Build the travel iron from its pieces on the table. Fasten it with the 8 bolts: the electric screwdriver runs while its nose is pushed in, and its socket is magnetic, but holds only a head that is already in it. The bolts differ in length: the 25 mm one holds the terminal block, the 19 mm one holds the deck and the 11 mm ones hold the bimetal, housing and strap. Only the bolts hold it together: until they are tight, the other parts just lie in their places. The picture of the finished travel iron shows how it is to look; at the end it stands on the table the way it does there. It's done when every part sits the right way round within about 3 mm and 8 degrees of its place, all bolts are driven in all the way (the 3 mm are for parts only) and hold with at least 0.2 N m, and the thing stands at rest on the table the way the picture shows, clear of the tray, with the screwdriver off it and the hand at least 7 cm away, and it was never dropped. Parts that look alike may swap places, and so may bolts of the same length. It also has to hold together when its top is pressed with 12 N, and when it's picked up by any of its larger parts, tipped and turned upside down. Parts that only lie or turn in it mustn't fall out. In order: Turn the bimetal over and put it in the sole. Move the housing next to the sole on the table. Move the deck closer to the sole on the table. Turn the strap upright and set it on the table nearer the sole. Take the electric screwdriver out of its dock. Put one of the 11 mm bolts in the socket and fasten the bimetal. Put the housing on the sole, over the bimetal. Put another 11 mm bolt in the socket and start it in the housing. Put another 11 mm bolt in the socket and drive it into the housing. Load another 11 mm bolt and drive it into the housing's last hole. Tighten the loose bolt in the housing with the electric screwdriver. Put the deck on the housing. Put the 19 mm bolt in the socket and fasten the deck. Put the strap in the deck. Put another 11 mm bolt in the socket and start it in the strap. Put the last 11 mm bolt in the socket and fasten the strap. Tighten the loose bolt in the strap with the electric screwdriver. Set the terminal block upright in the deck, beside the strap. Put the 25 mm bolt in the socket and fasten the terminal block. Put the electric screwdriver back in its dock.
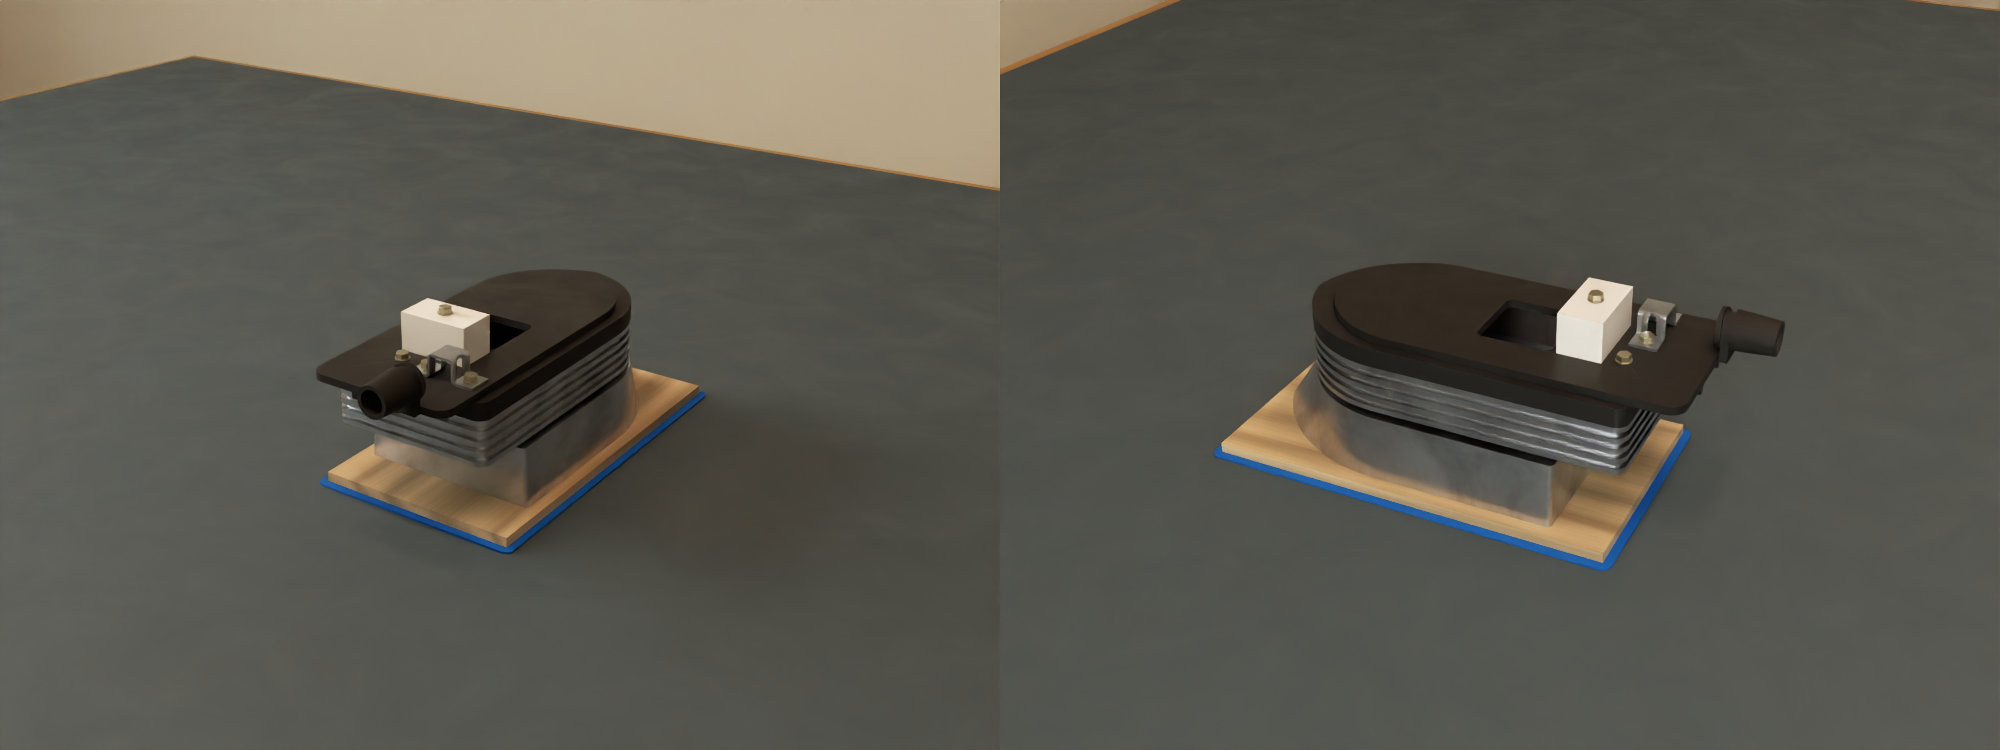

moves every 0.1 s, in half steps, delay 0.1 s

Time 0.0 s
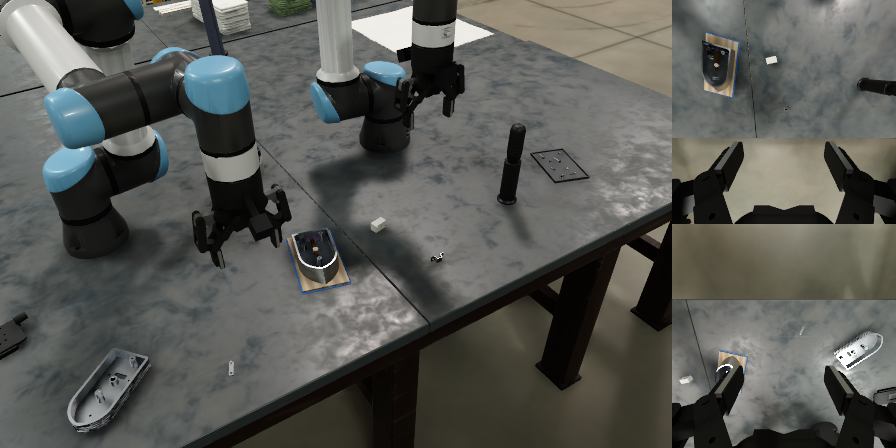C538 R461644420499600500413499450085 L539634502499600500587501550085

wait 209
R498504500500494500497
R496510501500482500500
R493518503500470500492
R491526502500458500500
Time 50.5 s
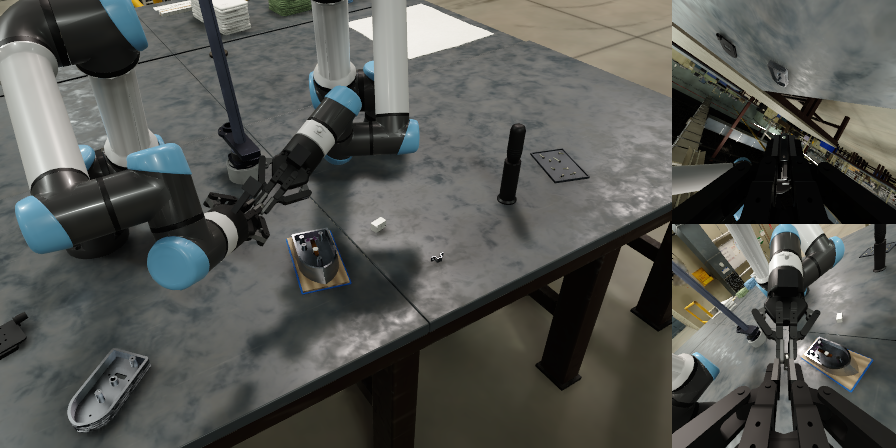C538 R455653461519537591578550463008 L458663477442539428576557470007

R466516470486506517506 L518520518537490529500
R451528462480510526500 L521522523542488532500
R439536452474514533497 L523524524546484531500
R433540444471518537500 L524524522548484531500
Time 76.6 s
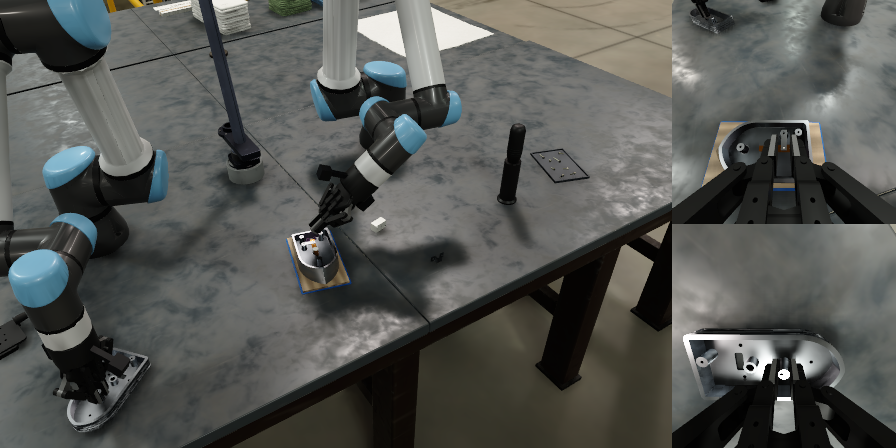C538 R386708404499600500469500405012 L480695502428567481474500597014

R509440506500496500500 L532456505503500488500
R522446519500490500500 L556460508504500480500
R544464543500480500500 L575470511508502475500
R560486561502472500500 L589480514509502469500
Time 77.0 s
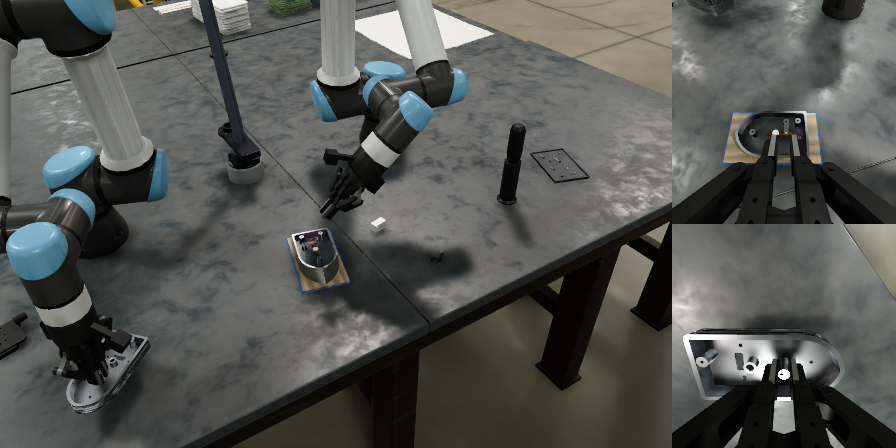C538 R390697407499600499474499403012 L489686503436574482474501596014

R573494566502468500500 L594484519509500467500
R578498565502468500500 L596484519512500466500
R577500568500466498500 L598484518512500466500
R577500570500466498500 L599484516510500465500
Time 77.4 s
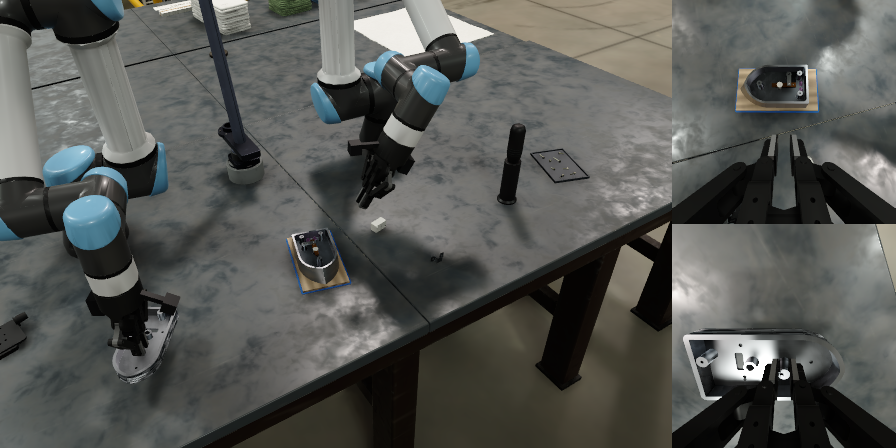C538 R405696421498600500498500400012 L510682507455588487474501597014

R577496570500466498500 L599484514510500465500
R577494570502466498500 L597482514510502465500
R575492570502466498500 L597484514510500465500
R575492570502466500500 L592488512509500467500
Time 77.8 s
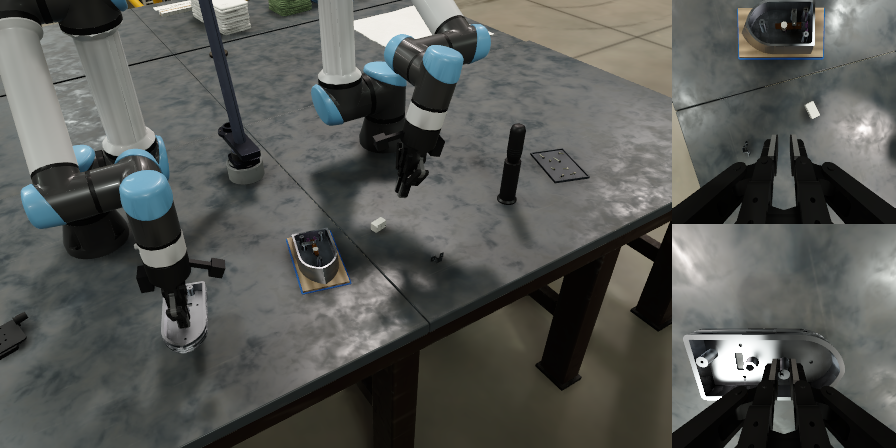C538 R422696437499600500524500403012 L531678510477597493474501597014

R572494565500468498500 L578490509508500471500
R573496566500468498500 L566492509507500477500
R577498570502466498500 L550494507506500483500
R573502569502468500500 L532496505505500487500
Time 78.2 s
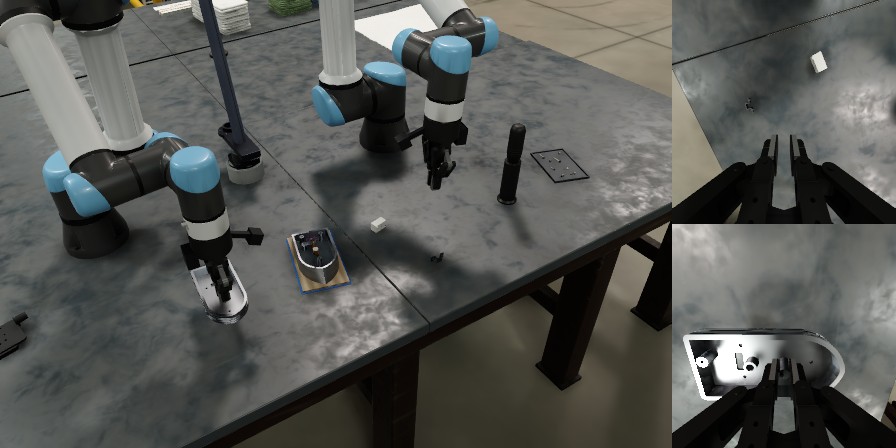C538 R438695452499600499548500412012 L547676512495600498474500597014

R567510560500472498500
R552524542500480498500
R532540523502488498500
R512546509
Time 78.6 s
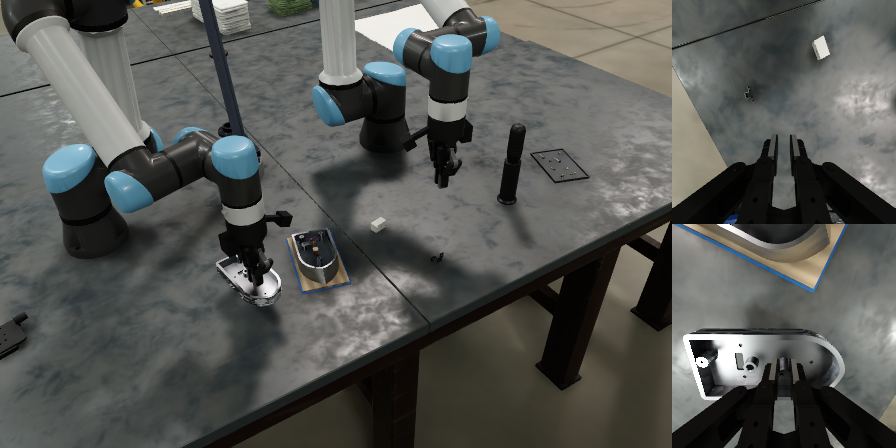C538 R451699464499600499563500423012 L550675513499600500474500597014

R502542500500498498500
R500530498
R500514500
R500504500
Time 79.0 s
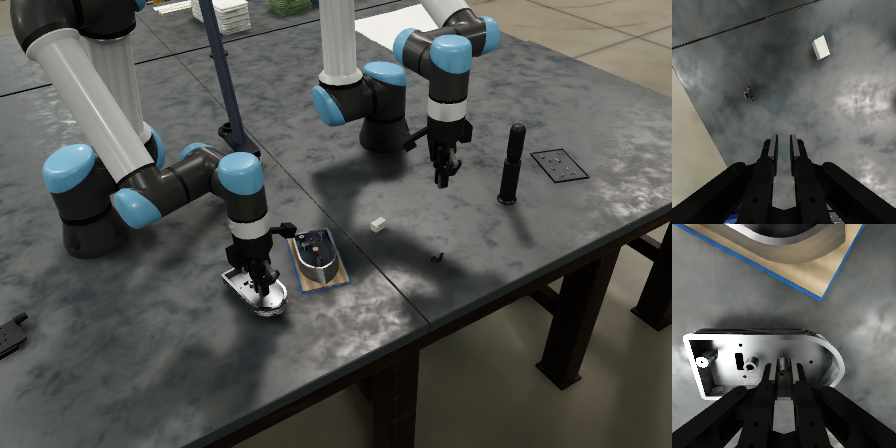C538 R452707464500600499565500424012 L550676513500600500474500597014

hold
hold
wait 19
R500500500
R500504498500500502500
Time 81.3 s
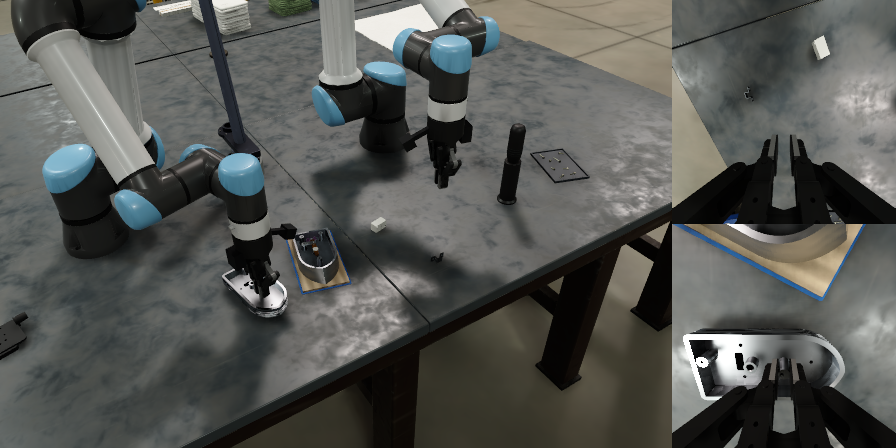C538 R452707464500600499565500424012 L550676513500600500474500597014

R500508498
R502508498
R500508498
R500508500500500502500
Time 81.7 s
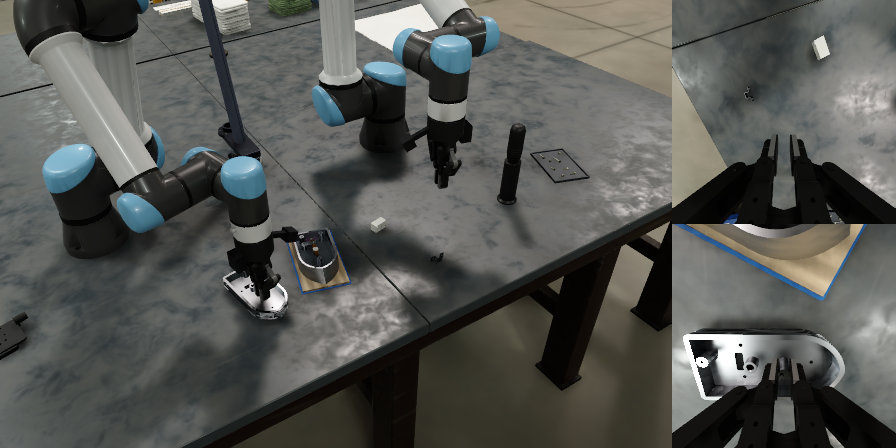C538 R452709464499600499565500424012 L550676513500600500474500597014

R498506500
R500498500500500500500
hold
hold
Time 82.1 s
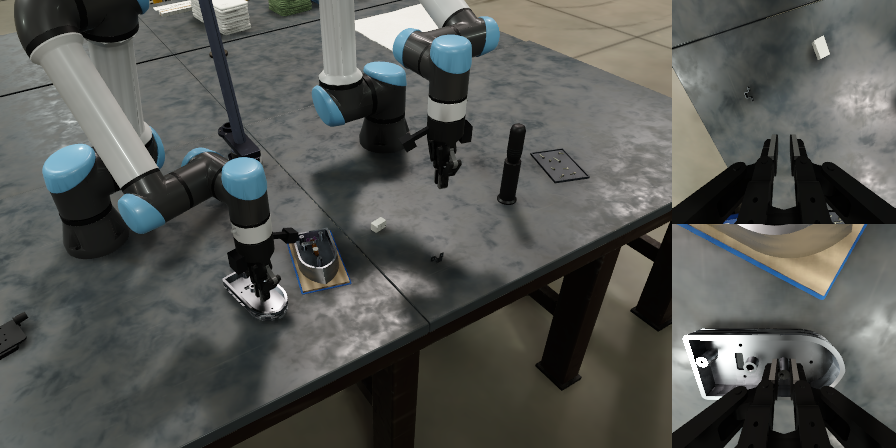C538 R452709464498600499565500424012 L550676513500600500474500597014

R500500500
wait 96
R500500500500500500515
R500500500500500500511
hold
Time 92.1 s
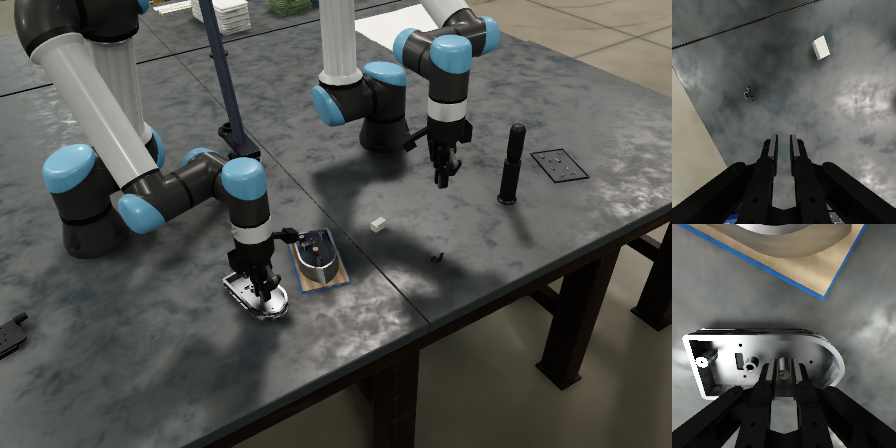C538 R452709464498600499565500424028 L550676513500600500474500597014

hold
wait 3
R500486500
R500470500
R500460500
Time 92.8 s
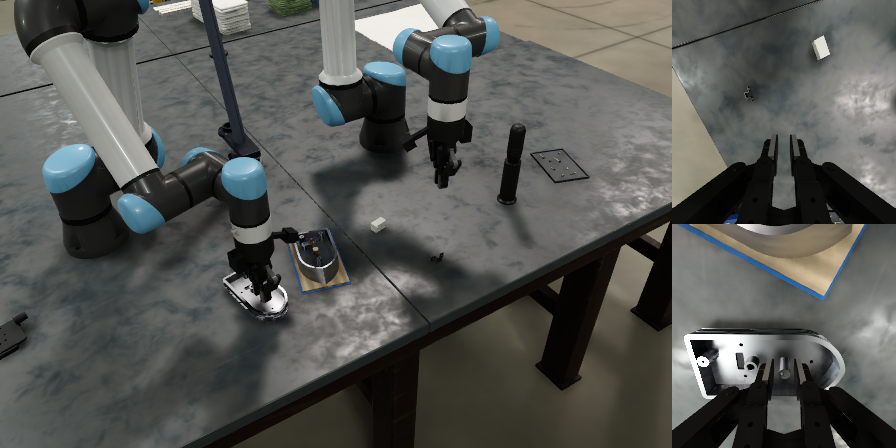C538 R452707464498600499565500424023 L550676513500600500474500597014

R500460500
R500452498
R497446497502502500504
R471450493504516499500
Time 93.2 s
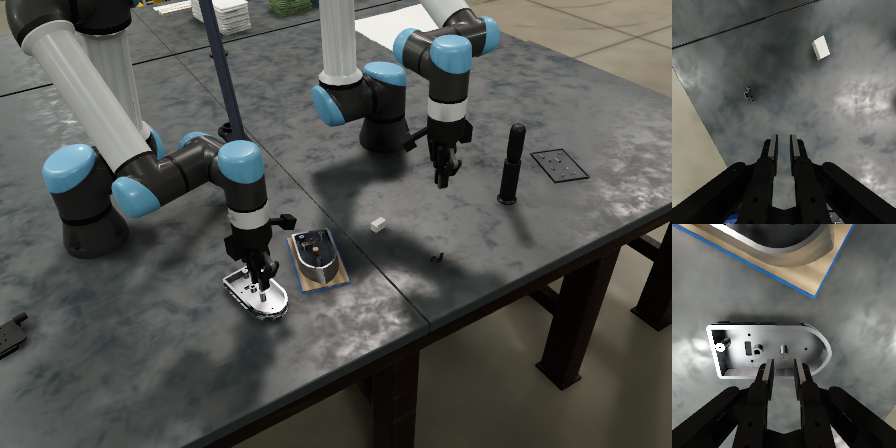C538 R452699463499600498565500424023 L550676513500600500474500597014

R440460485505534497500
R418480480507548495500
R409496476507554495500
R405504477509556496500
